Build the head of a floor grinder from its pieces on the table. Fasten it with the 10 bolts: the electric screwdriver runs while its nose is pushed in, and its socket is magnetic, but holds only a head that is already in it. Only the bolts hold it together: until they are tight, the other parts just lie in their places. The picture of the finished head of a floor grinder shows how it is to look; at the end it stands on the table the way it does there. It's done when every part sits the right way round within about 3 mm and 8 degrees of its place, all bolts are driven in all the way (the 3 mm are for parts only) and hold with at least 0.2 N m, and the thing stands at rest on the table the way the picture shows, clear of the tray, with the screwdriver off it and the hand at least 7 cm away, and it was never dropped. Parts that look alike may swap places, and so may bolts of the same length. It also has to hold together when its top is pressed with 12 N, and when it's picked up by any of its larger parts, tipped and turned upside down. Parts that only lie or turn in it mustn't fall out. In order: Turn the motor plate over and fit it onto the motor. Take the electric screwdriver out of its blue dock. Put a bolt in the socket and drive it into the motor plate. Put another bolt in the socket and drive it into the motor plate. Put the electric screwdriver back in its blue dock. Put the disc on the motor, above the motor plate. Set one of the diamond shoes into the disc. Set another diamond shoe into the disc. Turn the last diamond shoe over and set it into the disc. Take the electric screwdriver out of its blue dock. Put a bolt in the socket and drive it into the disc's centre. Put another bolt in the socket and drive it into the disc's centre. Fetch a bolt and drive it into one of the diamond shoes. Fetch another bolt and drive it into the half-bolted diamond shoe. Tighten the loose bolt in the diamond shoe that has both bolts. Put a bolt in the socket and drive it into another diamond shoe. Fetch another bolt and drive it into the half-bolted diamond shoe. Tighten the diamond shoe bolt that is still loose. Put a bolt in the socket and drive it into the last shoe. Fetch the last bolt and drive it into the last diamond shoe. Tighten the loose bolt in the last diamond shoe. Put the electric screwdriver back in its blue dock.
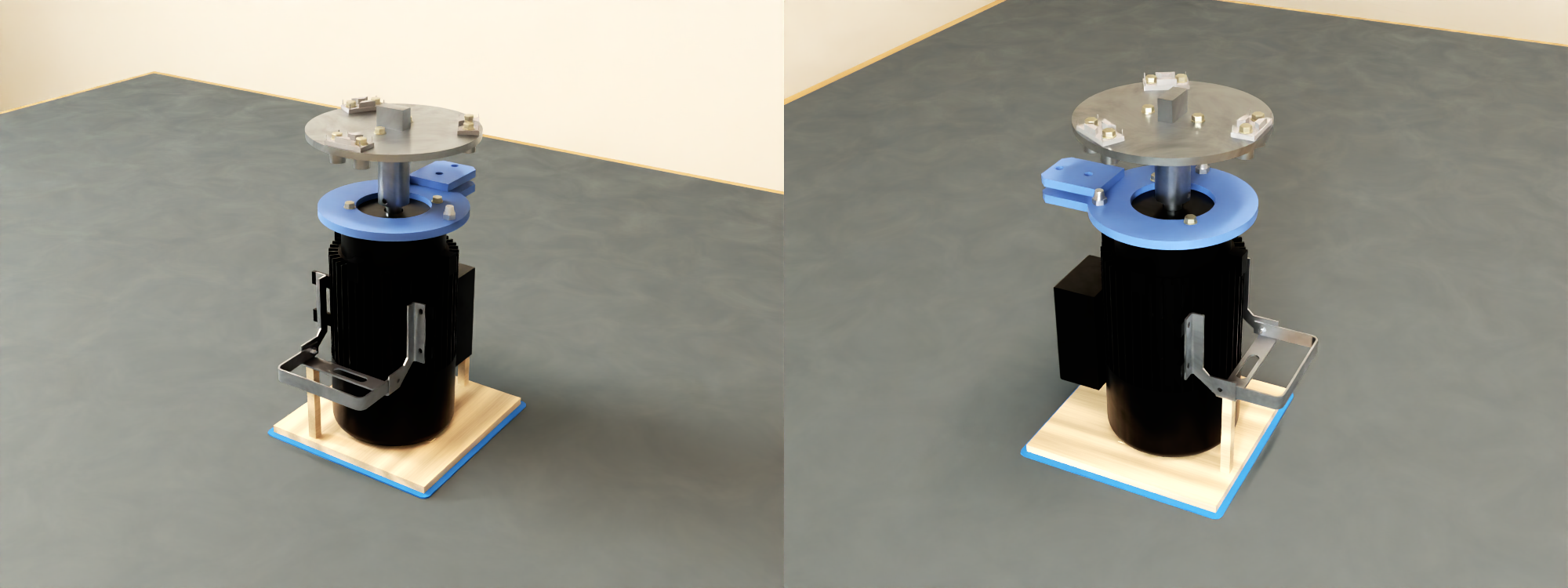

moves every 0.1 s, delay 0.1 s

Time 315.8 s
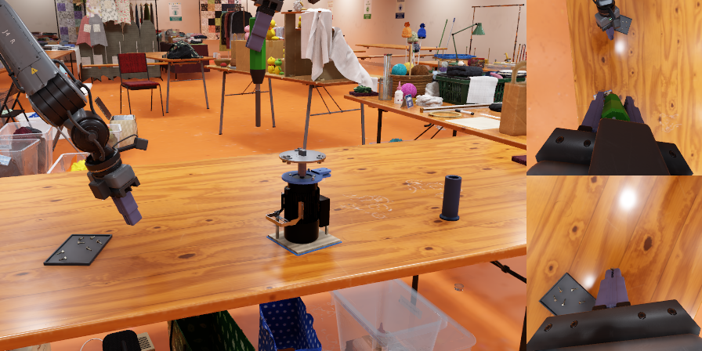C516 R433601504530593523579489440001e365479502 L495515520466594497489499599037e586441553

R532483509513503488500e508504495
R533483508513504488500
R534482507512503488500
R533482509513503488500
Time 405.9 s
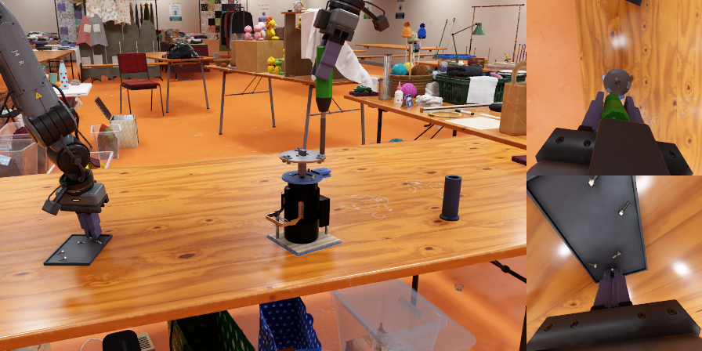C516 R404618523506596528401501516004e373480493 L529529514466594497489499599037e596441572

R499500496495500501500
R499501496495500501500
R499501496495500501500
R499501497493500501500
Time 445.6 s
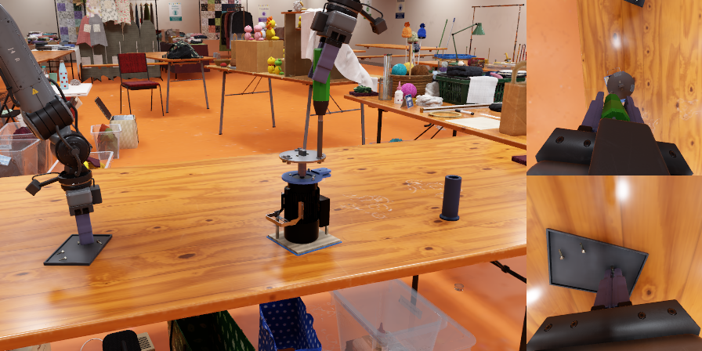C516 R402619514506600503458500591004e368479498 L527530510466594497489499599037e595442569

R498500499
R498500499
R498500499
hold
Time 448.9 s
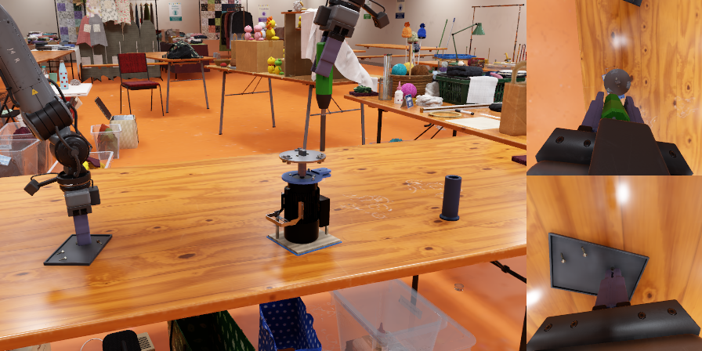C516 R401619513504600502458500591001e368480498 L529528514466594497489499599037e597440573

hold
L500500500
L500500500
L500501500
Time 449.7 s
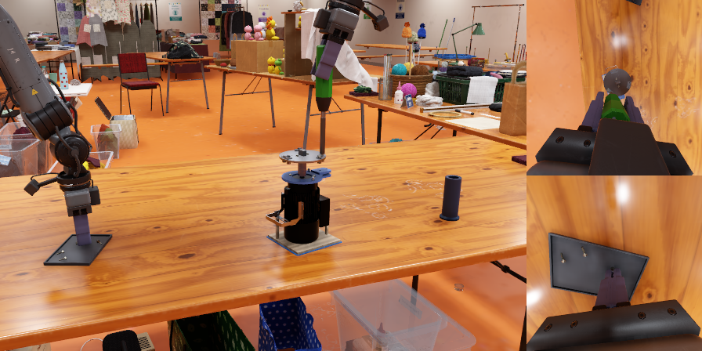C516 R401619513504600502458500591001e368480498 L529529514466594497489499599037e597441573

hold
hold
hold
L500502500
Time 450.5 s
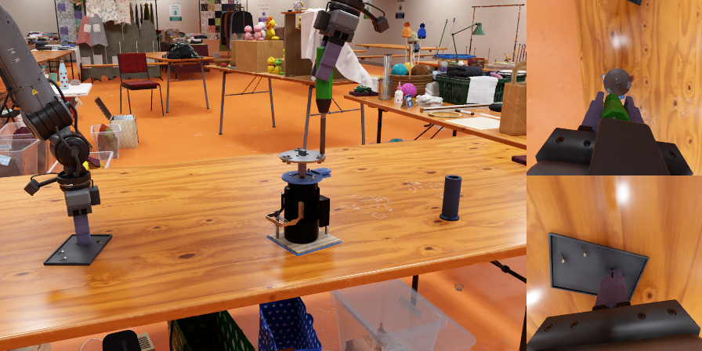C516 R401619513504600502458500591001e368480498 L529530514466594497489499599037e596441572

hold
hold
L500503500
Le500498498
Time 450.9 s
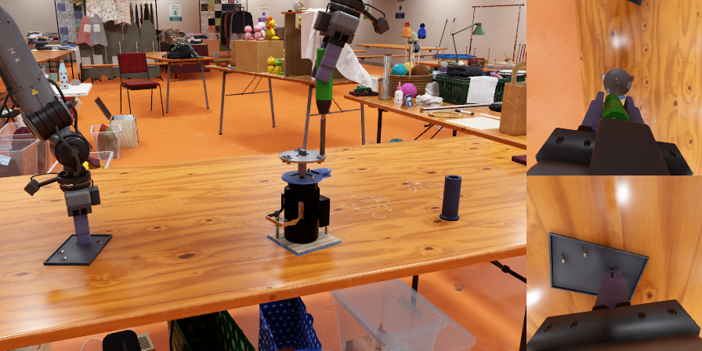C516 R401619513504600502458500591001e368480498 L529530514466594497489499599037e596442573

hold
hold
hold
hold
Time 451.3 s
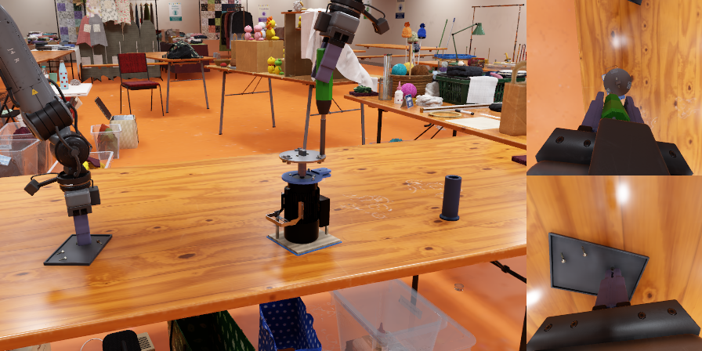C516 R401619513504600502458500591001e368480498 L529530514466594497489499599037e596441572

L500503501
hold
hold
hold
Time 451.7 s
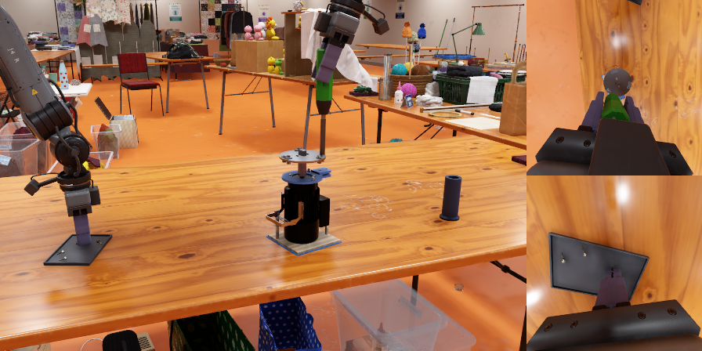C516 R401619513504600502458500591001e368480498 L529531514466594497488499599037e597441572

hold
hold
hold
hold
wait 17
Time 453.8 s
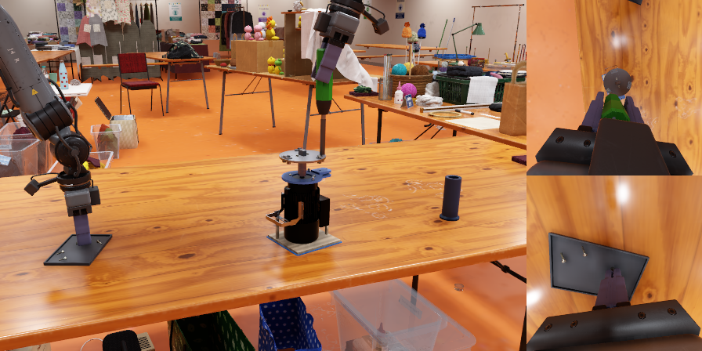C516 R401619513504600502458500591001e368480498 L529531514466594497489499599037e597441572

hold
hold
hold
hold
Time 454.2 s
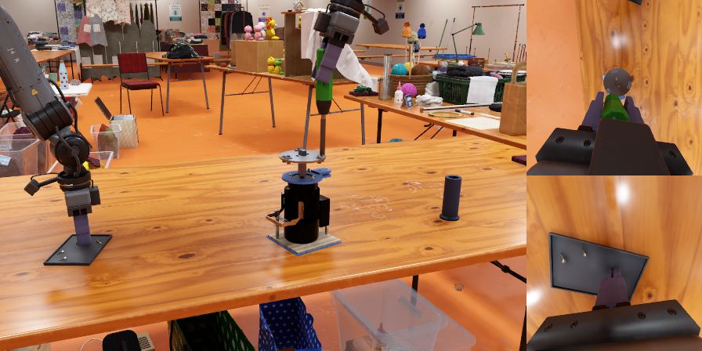C516 R401619513504600502458500591001e368480498 L529531514466594497489499599037e597441572

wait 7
R500496500 L499500501
R502490500500500499500 L499497501
R510486501499497498500 L500494500
R519484502499493496500 L500491500
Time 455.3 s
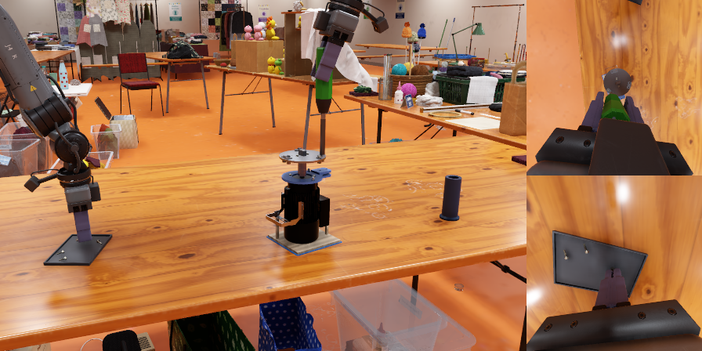C516 R401616513505600501458501591001e367478498 L529530514466594496489500599037e597441572

R524486502498489494500e500494492 L501484500
R522489501497486493500 L499482500
R521491502497485492500 L492482501
R520492502497484491500 L483483502
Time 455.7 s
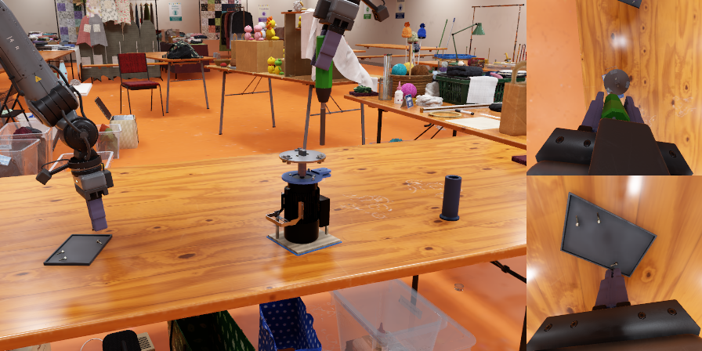C516 R412610514514599500442508581001e366475495 L528523514466594497489499599037e597438573

R519491502496484491500 L471487505
R519491501495485491500 L461491507
R519491501494485492500 L454492508
R519491501494484492500 L454491508500501501500
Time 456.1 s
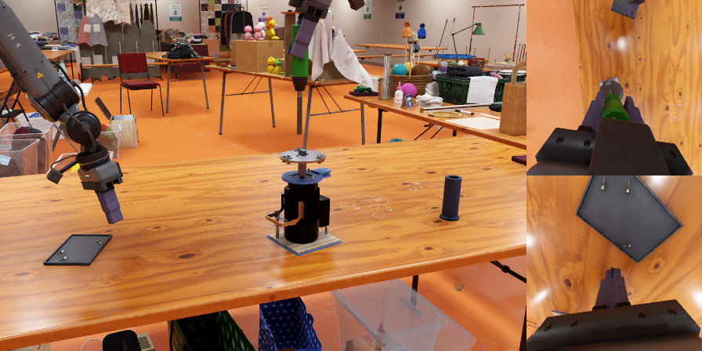C516 R420606515528596498426522564001e366475493 L514518517466594497489500599037e595438567

R519491502494485492500 L461492507
R519491501493485492500 L469494506e485501476
R519492501492485492500e504502498 L478496504
R519491501492486491500 L487497502
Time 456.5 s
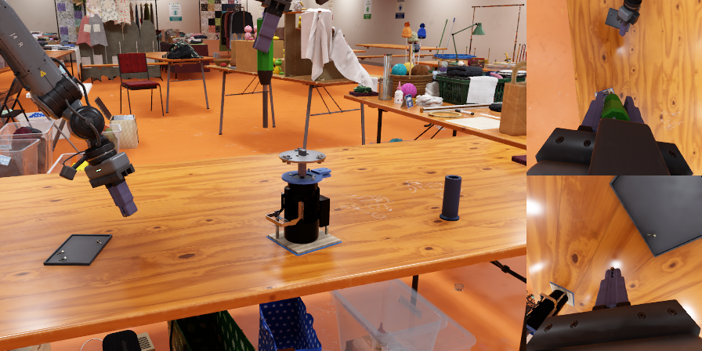C516 R429602516539592497417537542001e366475492 L498516520466594497490499599037e588440555

R520491502492486492500 L494498501
R519492503491486493500
R519490502490486492500
R518490502490486492500
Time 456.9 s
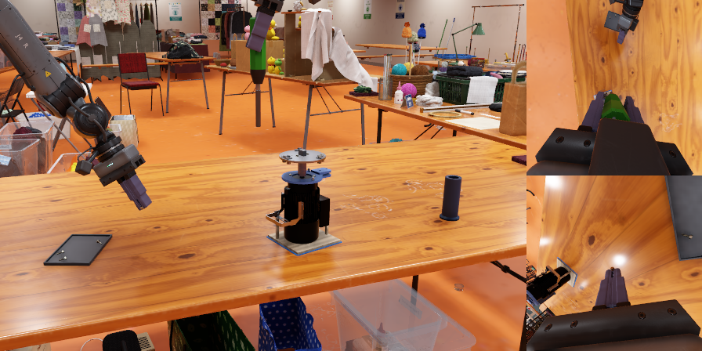C516 R437598517551586495416551517001e368476492 L495515520465594497489499599037e586440552

R518490502490487492500
R519490502489487492500
R519491502488487493500
R518491501488488493500
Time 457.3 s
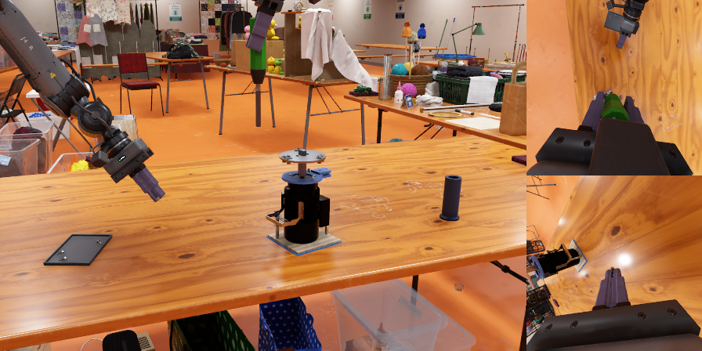C516 R445593518562578493422562490001e370477493 L495515520465594497490499599037e586440552

R518491502488489493500
R518491502488489493500
R519490502487489493500
R518490500487489493500
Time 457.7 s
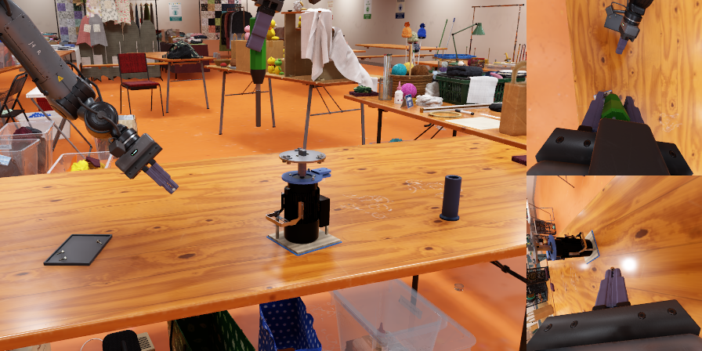C516 R454589519572569491433565465001e372480493 L495515520465594497490499599037e586440552

R518490501487489493500
R519489501486490493500
R518489502485491493500
R518490502485491493500
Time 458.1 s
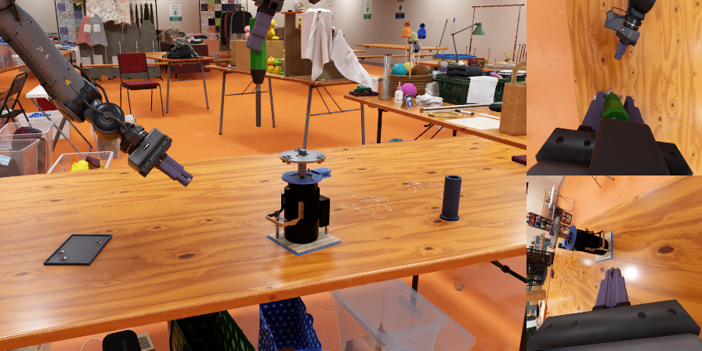C516 R462584520580559489447561441001e375483494 L495515520465594497490499599037e586440552

R518490502486491493500e512508500
R518490501485492493500
R518489501484493494500
R518490503484493494500
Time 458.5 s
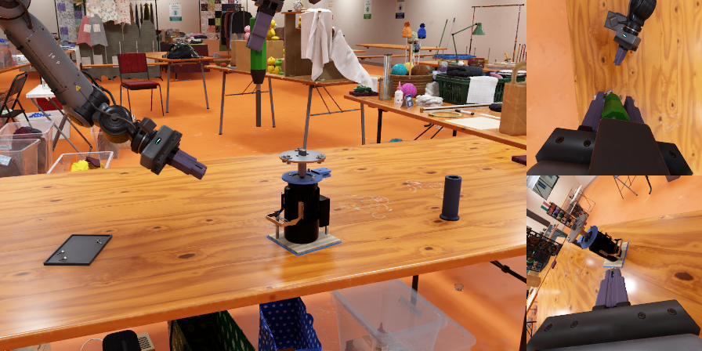C516 R470580521587547488462550422001e380486495 L495515520465594497490499599037e586440552

R518490501484493493500
R518489501484494493500
R517490502484495494500
R517490503484495494500
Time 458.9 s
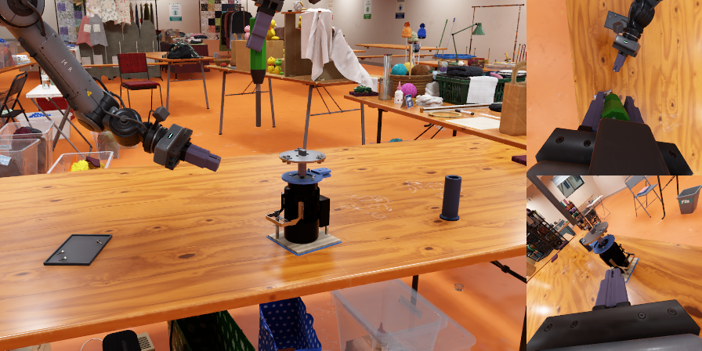C516 R477575522593535486475531408001e385490497 L495515520465594497490499599037e586440552

R518489502484495494500
R518489500483496494500
R521488501484497494500
R523487503486498495500 L500499500
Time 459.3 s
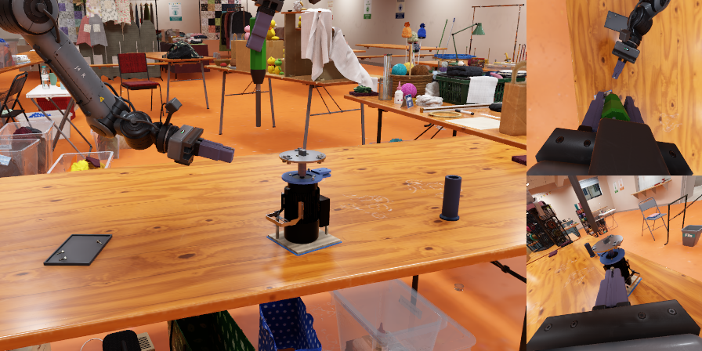C516 R485571522596523485483508402001e390493499 L495515520465594497490499599037e586440552

R526487501491499497500
R526488500496499498500
R520490499e512500493
R512494499
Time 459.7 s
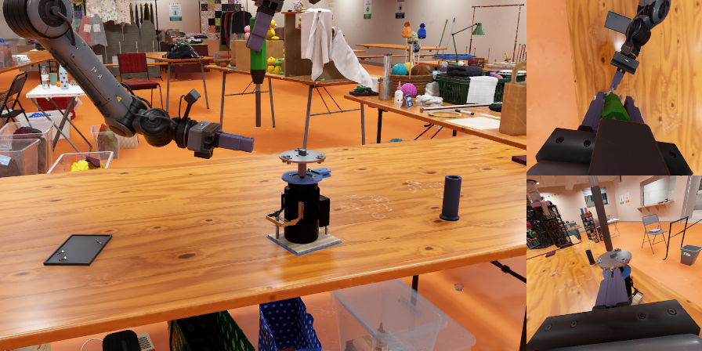C516 R497565523597517485485497401001e396495500 L495515520465594497490499599037e586440552

R505498499
hold
R500500500
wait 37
L500500500
L500503501
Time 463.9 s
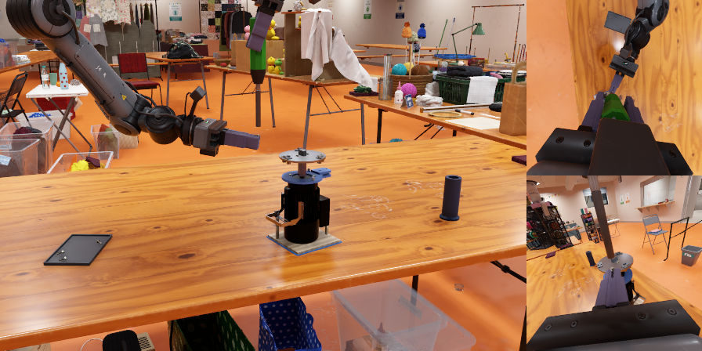C516 R499564523597517485485498401001e398495498 L495515520465594497490499599037e586440552

L500506502
L501506501
L501505500
R500499499 L500504500
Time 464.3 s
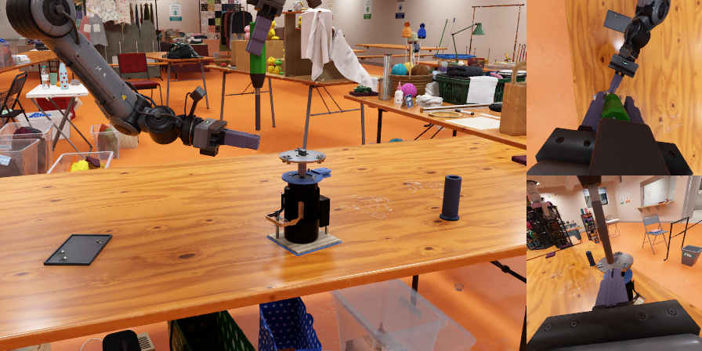C516 R499564523597517485485498401001e398495498 L495518520465594497490499599037e586442553

L500503500
R500500500 L500502500
L500501500
L500501500
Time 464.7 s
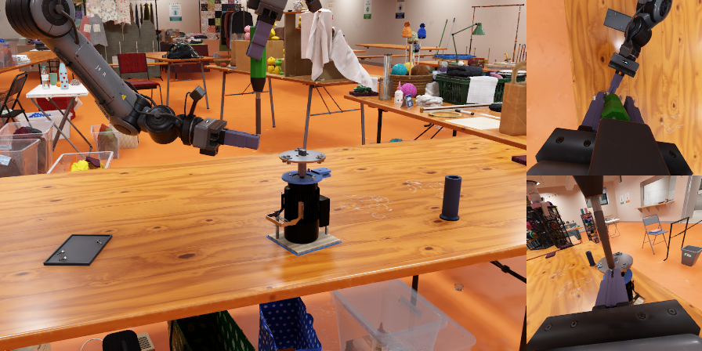C516 R499564522597517485485498401001e398495498 L495520521465594497490499599037e586443553

L500502500
L500502500
L501503500
L501504500
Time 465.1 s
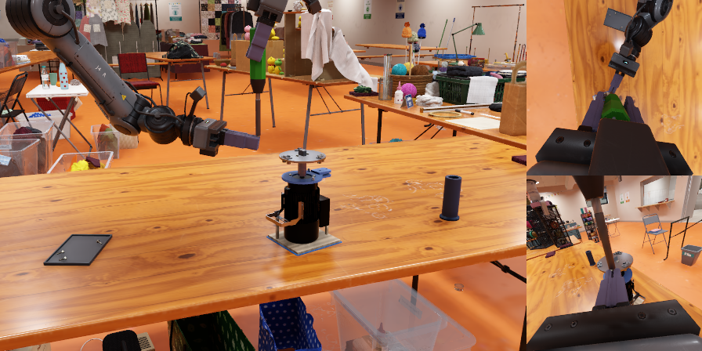C516 R498564523597517485485498401001e398495498 L495520521465594497490499599037e586443553

L500504500
L500504500500500499500
hold
hold
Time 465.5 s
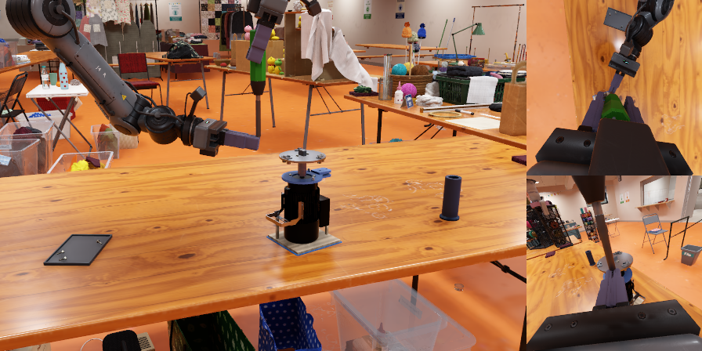C516 R499564523597517485485498401001e398495498 L495521520466594497489499599037e585444553

hold
L500499501
L500498501
L500498500
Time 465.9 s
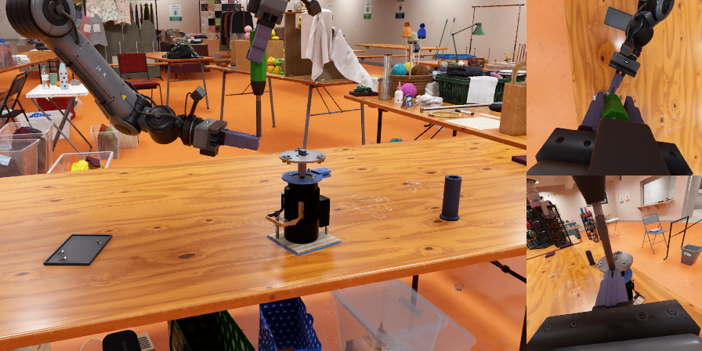C516 R499564523597517485485498401001e398495498 L495521521466594497489500599037e585444553

hold
L500499500
hold
hold
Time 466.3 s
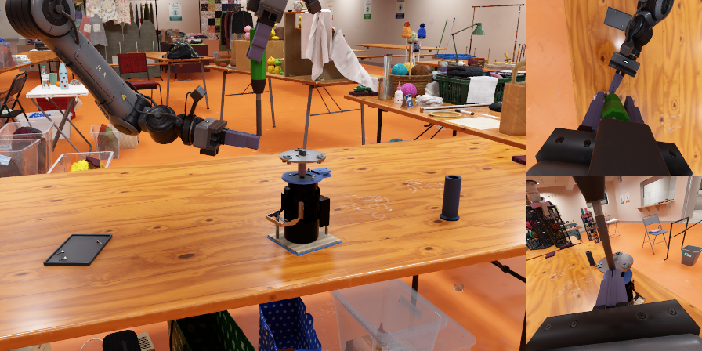C516 R499564523597517485485498401001e398495498 L495520521466594497490500599037e585443553

hold
hold
hold
hold
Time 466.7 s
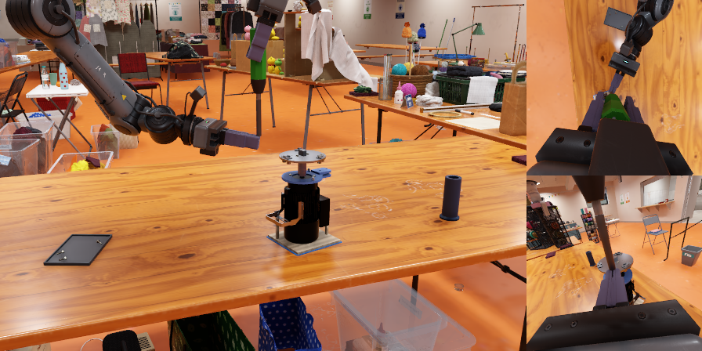C516 R499564523597517485485498401000e398495498 L495520521466594497490500599037e585443553

hold
hold
hold
hold
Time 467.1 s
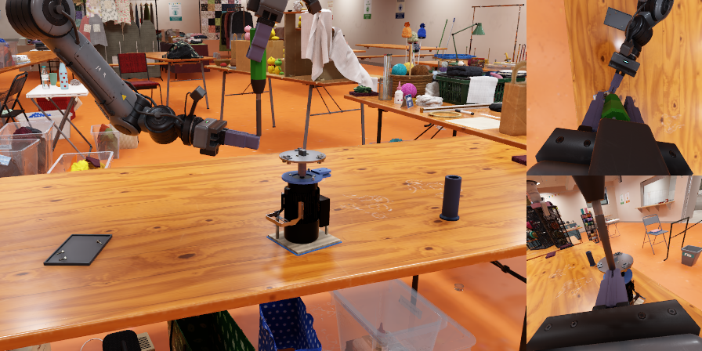C516 R499564523597517485485498401001e398495498 L495520521466594497490500599037e585443553

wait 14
R500500500500500500514
R500500500500500500510
hold
hold
hold
hold
hold
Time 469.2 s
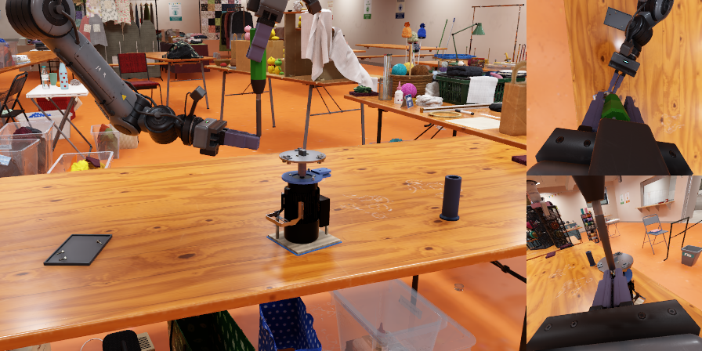C516 R499564523597517485485498401011e398495498 L495521521466594497489500599037e585443553

R497501500
R492502500
R484505500499500501500
R477508498499500502504
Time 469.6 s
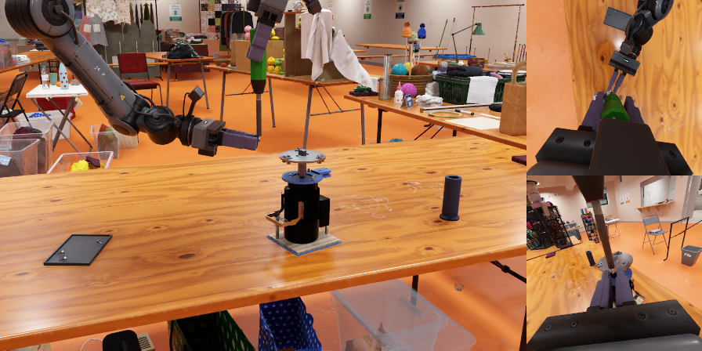C516 R497564523597517485485498401011e398495498 L495521521466594497490499599037e585443553

R471511495499500506500 L503499501
R469513491499501511500 L509499502
R470515489498501515500 L518499505
R471515490498501517504 L527499509
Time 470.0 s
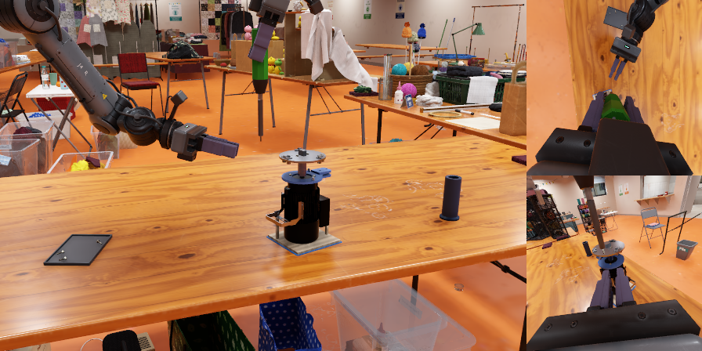C516 R485569520595526484485494401011e391492496 L497521521466594497489499599037e587443555

R472514490498501517497 L534499511
R472514490498500517500 L535499512
R471514490498500518500e490484484 L529504509
R470513491498500518508 L519509505
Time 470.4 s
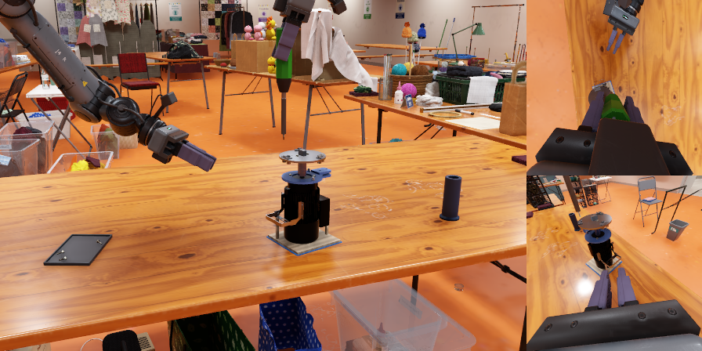C516 R472576516585549482486487402015e383485490 L511520526466594497489500599037e595441569

R470512491498499518500 L509511503
R471512491499499518500 L503510501
R472512490499499517500 L501506500
R471513491499499517500
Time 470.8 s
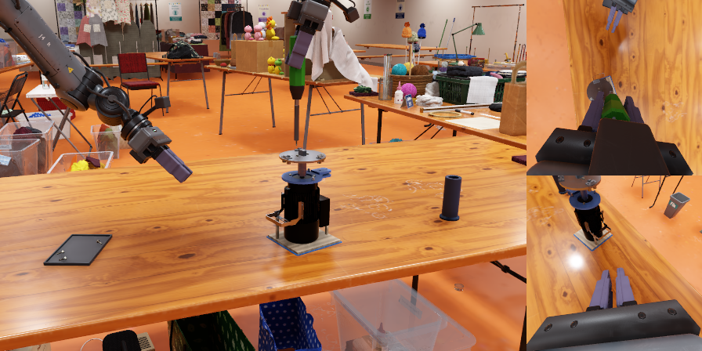C516 R458582512568570481492481402012e379478484 L516525527466594497489500599037e597442574

R470513492500499518500
R470511492500498518500 L500499500
R470511490500498518500
R469511491500498518500
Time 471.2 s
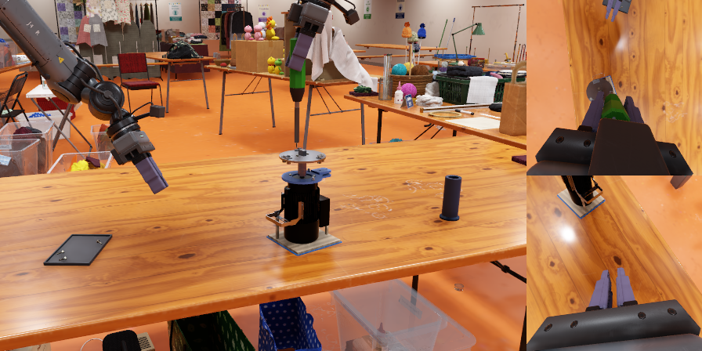C516 R445587508548586481499479402013e376472480 L516526527466594497489499599037e597442574

R470511491500498517500
R470511492501498517500
R470511492502498518500e504494491
R469510492502498518500
